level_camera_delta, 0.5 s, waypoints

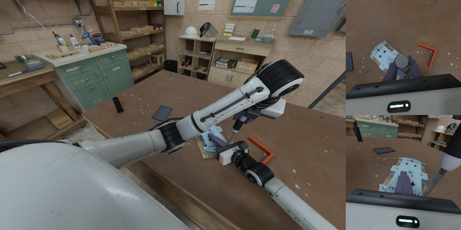R 203 504 375, -35 34 87, 93 0 38, 0. L 286 341 343, 23 88 41, 87 0 -49, 34. Base. Head 33 43. Camera 558, 0 68 73, 100 0 0

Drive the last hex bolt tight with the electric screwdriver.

R501506499498500499501 L501501502500500500490 B500500500
